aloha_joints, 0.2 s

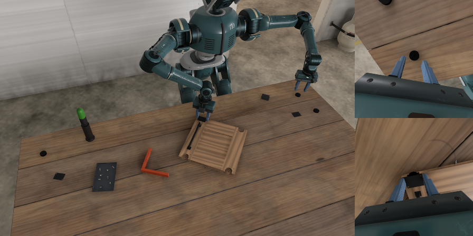R joints 101 43 -122 114 -93 64 -71, 395 -186 789, -1 -1 -100, 64 77 -1, 45. L joints 104 85 -119 106 -94 75 -8, 371 451 811, 0 1 -100, -50 -87 0, 42. Torso joints 322. Base. Camera 1299 -617 1847, -65 21 -73, 30 95 0
[1.807, 1.487, -2.077, 1.858, -1.634, 1.308, -0.147, 0.38, 1.755, 0.753, -2.137, 1.993, -1.621, 1.124, -1.243, 0.41, 0.322, 0.000, 0.000, 0.000]

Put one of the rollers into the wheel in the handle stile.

[1.808, 1.485, -2.077, 1.857, -1.633, 1.309, -0.147, 0.38, 1.746, 0.748, -2.138, 1.988, -1.627, 1.113, -1.241, 0.31, 0.322, 0.000, 0.000, 0.000]
